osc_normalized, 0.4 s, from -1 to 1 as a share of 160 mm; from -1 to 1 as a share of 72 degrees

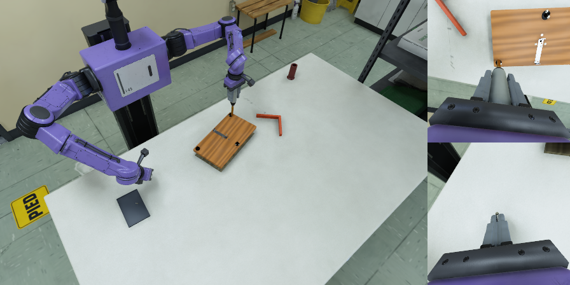R 438 -180 64, -31 44 -84, 80 60 1, 3. L 403 341 187, 1 0 -100, 3 -100 0, 32. Base. Camera 1097 -345 1088, -47 38 -79, 63 78 0

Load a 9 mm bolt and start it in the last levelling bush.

[-0.149, 0.135, 0.103, 0.237, 0.126, -0.182, 0.88, -0.001, -0.002, 0.000, 0.000, 0.000, 0.000, 1.00, 0.000, 0.000, 0.000]
